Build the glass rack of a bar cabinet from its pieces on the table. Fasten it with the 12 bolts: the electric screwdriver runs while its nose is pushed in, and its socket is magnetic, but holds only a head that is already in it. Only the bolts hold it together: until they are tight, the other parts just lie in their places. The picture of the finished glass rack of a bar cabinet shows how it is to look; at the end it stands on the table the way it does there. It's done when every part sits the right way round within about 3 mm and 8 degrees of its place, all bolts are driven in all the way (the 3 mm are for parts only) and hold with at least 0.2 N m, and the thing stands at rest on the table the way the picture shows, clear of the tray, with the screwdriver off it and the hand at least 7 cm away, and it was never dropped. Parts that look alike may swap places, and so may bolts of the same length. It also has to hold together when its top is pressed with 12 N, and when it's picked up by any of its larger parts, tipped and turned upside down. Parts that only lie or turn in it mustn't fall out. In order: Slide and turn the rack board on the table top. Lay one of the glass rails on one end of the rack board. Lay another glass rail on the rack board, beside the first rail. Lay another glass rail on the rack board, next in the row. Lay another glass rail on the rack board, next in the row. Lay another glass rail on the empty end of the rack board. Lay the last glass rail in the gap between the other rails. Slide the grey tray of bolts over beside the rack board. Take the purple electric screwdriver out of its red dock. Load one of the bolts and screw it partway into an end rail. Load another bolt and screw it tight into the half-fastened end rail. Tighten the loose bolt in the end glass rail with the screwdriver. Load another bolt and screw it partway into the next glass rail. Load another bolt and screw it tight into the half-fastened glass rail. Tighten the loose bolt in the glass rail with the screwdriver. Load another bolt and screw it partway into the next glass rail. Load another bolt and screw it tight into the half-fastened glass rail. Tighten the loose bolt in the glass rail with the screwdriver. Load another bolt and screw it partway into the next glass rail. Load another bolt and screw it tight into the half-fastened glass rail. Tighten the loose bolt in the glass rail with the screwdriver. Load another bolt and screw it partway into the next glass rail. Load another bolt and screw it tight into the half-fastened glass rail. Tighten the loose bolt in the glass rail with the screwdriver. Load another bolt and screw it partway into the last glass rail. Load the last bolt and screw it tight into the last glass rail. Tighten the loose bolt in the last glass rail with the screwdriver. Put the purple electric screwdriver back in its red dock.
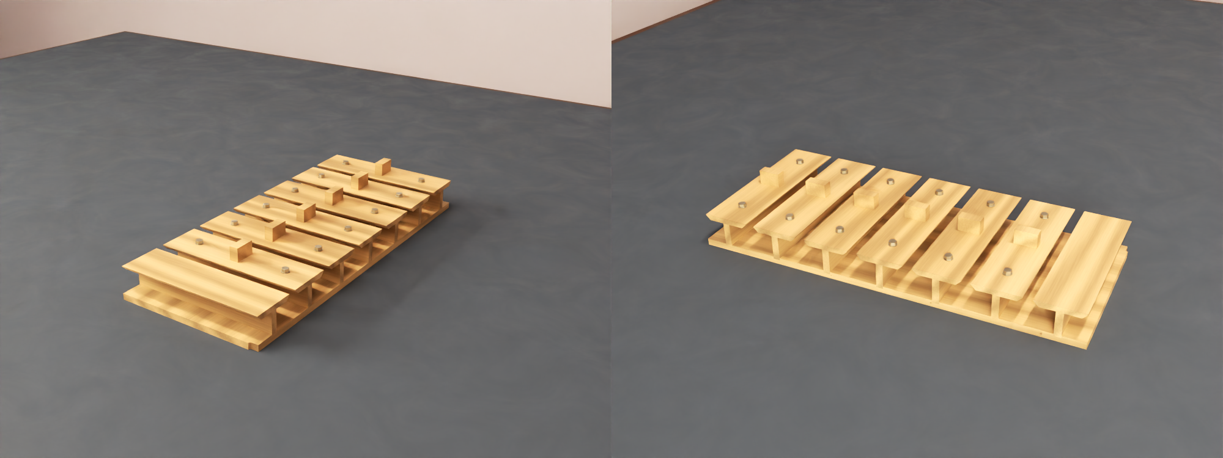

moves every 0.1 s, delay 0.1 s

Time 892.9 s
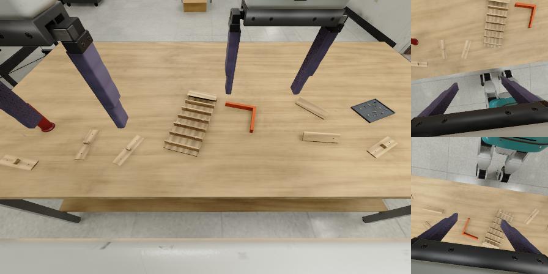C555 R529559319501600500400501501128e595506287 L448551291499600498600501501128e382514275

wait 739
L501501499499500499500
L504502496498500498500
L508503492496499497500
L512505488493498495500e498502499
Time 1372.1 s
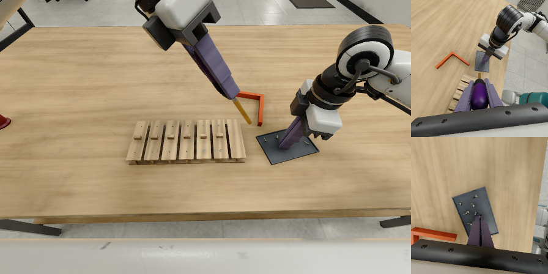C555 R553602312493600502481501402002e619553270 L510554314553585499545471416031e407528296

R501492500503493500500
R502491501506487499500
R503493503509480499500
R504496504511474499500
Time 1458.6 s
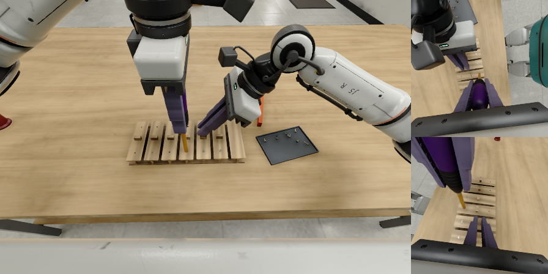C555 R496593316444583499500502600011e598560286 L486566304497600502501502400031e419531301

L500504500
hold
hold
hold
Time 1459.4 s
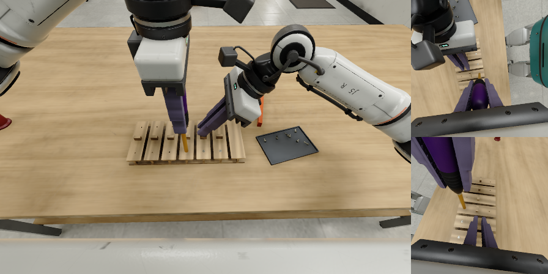C555 R496592316444583499500502600011e598560286 L486566303497600502501502400031e419531301

hold
hold
hold
hold
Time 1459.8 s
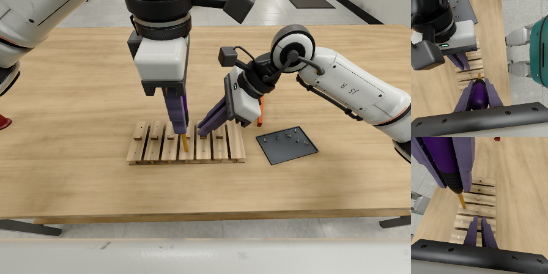C555 R496592316444583499500502600011e598560286 L486566303497600502501502400031e419531301

L500501500
L500499500
hold
hold
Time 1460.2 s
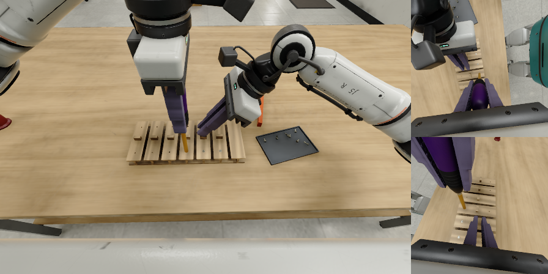C555 R496592316444583499500502600011e598560286 L486566303497600502501502400031e419530300

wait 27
L500500500
L500498500e498495499
L500496500
L500494500e497489498
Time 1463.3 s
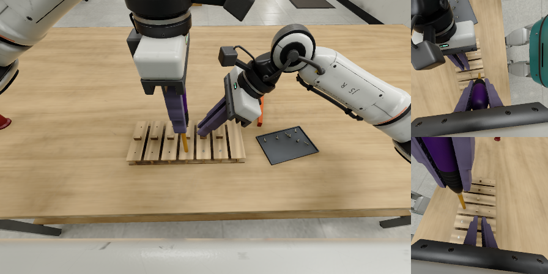C555 R496592316444583499500502600012e598559287 L487565303497600502501502400031e419529300

L500493500e497486498
R500500500 L500494500e497488498
R501499500500499499500 L500495500
R504495500500499498500
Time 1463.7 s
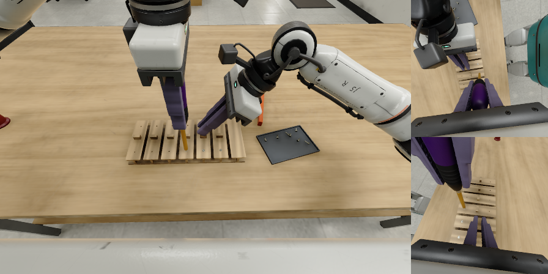C555 R496591316444583499500502600011e597559287 L487563303497600502501502400031e418523299

R510491500501498496500 L500498500e498495499
R521491500503495493500 L500495500
R533494499505491488500 L502491500500499499500e498487497
R545499499506488483500 L507488502499496496500e496483496
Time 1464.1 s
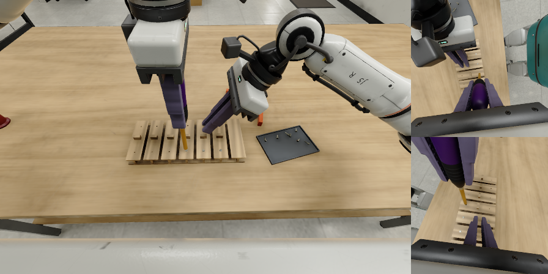C555 R501589316449586498496500600011e599556287 L486562303497600502501502400031e417522299

R553503499507486480503 L512486504498493492500e493482494
R558504500508485478500 L522487506496488486500e490485493
R560504501508485478500 L530490509495483482500
R560502502508485478500e517476491 L535492513494479478500
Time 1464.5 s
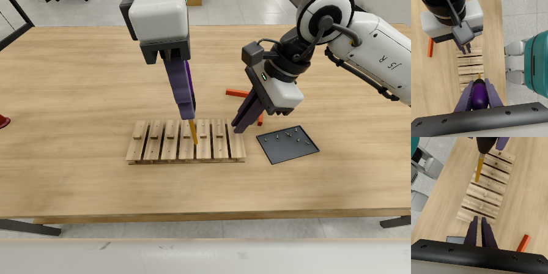C555 R527589316479598502472493596011e606546285 L494556305513599498515496401031e414515297

R560502501507485477503e519471488 L537495515493478476500e487518499
R559502501507485477503e519472486 L533496514494480478500
R556502501507485478503e518475484 L527496512495484482500
R550502501507487481503 L519497509497489488500e495514500
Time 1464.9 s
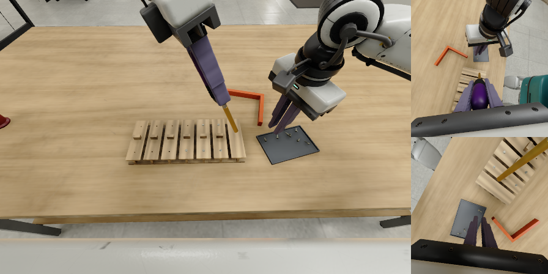C555 R550590317507599510452494587011e612538281 L508555311541591497538480410031e410521296

R541502501506490484495e514491486 L512499505498493493500
R529501501504493488500 L506500502
R516498501502496493500
R507501499501498497505 L500500500500500499500
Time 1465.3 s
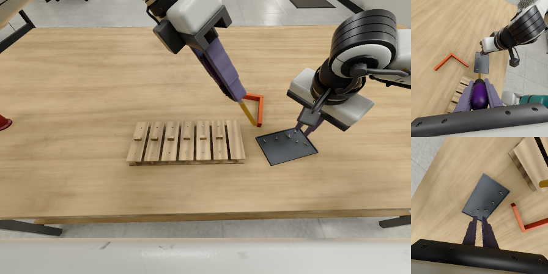C555 R568592318528594522437500578014e618534274 L513555313553585499546471416031e409526297

hold
R500500500500500500500
hold
L499500500
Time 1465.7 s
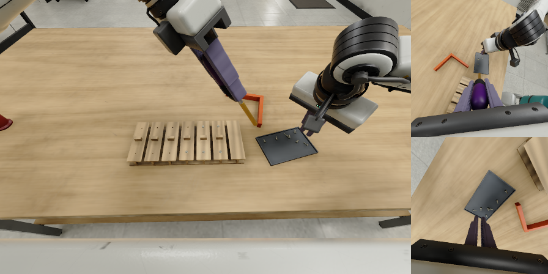C555 R570592318530593523436501577009e619534274 L514555313553585499545471416031e408527297

hold
hold
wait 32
R500504500
R500508500500499500500
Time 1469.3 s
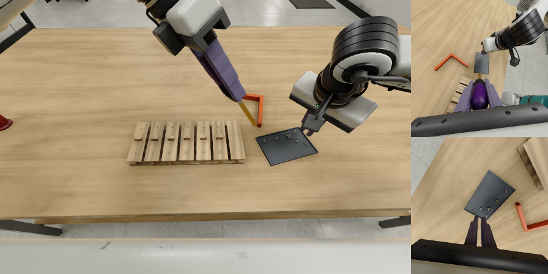C555 R570592318530593523436501577009e619534274 L513555313553585499545471416031e408527297

R500514500500498500500
R500519500500497500500
R500518501
R500515500500499500500
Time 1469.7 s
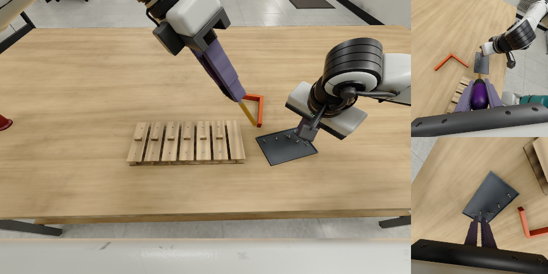C555 R570599318529593524434501575009e619536273 L513555313553585499545471416031e408527297

R500510500
R500505500
R501502500
R500501500500500500496
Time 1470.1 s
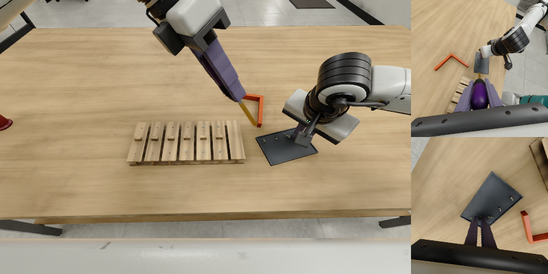C555 R570602318529593524433501575009e619538273 L513555313553585499545471416031e408527297

hold
hold
R501501499500500500497
hold
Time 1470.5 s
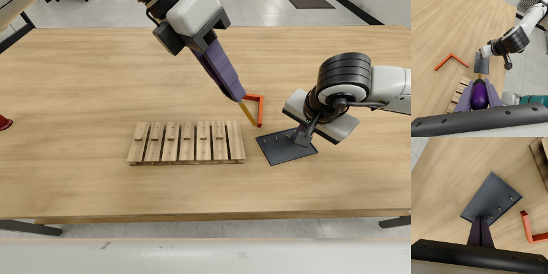C555 R570602318529593524433501574002e619538273 L513555313553585499545471416031e408527297

hold
R500501500
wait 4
Re499517499
hold
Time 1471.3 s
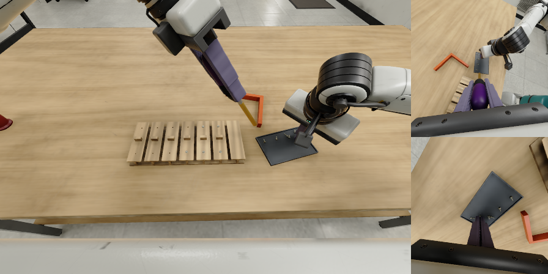C555 R570602318529593524433501574002e619538273 L513555313553585499545471416031e408527297

hold
hold
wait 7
R501498500
R501496500499501501500
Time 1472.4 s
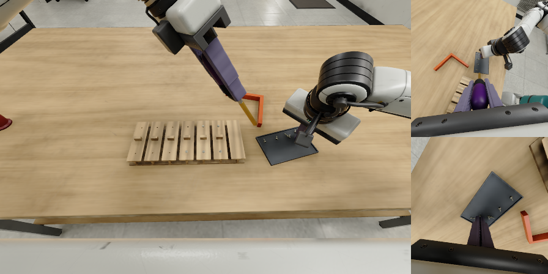C555 R570602318529593524433501574002e619542272 L513555313553585499545471416031e408526297

R500493499498504504500
R499491498497507508500 L501499500
R497492496495512513500 L506500500
R496494494493517518500 L513500500
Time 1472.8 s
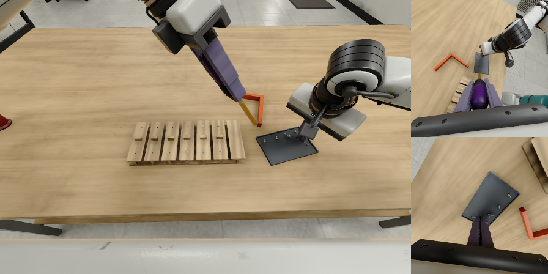C555 R570599317522596519439498580002e621541270 L514555314553585499545471416031e409526297

R495496494492520522500 L524501500
R495498494491521524500 L535503500
R494498495491522524500 L542506500
R494498496491522524500 L543508501501500500500
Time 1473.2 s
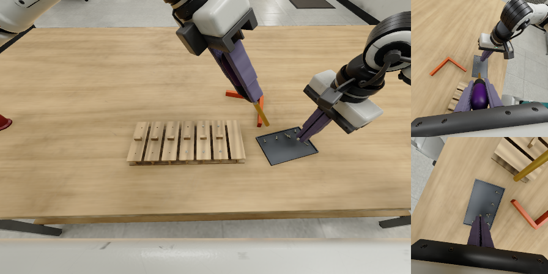C555 R568598314497600505464494593002e626541263 L524556313553585499545471416031e417526300

R495497496492519521500 L536509501e531497505
R496497497493516518500 L528509500
R497497499495512512500 L516508501
R499498499497507507500 L508506500
